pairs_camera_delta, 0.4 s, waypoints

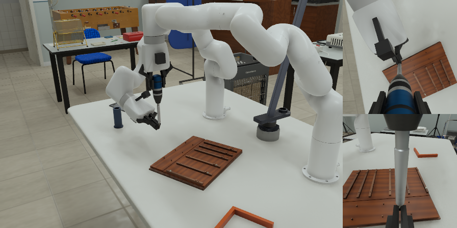R -68 39 1341, 71 57 -42, -66 30 -69, 2. L -55 -122 1252, 4 92 40, 90 -21 39, 37. Camera 688, -3 -92 -39

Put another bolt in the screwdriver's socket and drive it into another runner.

R: position x=+0 y=+0 z=+0 grip=-2 | L: position x=+0 y=-2 z=-1 rotation rx=-0.5 ry=-16.3 rz=-6.9 grip=-10
